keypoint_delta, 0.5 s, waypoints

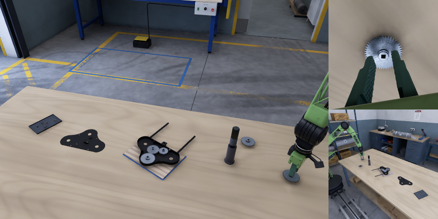R 563 894 767, 0 100 0, -71 0 -70, 29. Base. Camera 923, 0 59 81, 100 0 0

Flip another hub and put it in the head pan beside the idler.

R499518501500501506502501493 B500500500
